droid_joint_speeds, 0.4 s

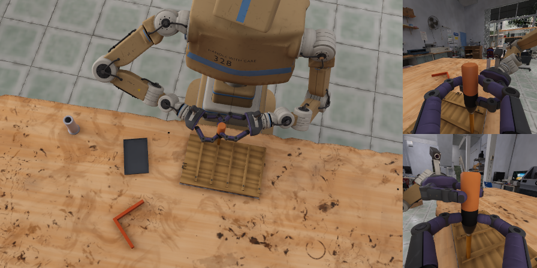R joints 56 52 -97 128 18 -4 140, 354 -27 143, 39 92 -4, 92 -39 0, 23, tips 0 -21 131, 0 19 131. L joints 13 13 -19 128 -52 -16 133, 352 -27 184, 36 -93 0, -93 -36 0, 23, tips 0 21 145, 0 -19 144. Torso joints 388. Base. Camera 995 -35 1742, -37 -4 -93, -16 99 2

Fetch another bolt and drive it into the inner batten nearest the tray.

[-0.01, -0.01, 0.00, -0.02, 0.00, 0.01, 0.00, 0.94, 0.000, 0.000, 0.000, 0.000, 0.000, 0.000, -0.01, 0.00, 0.00, -0.01, 0.01, 0.01, -0.02, 0.94, 0.000, 0.000, 0.000, 0.000, 0.000, 0.000, 0.000, 0.000, 0.000, 0.000]
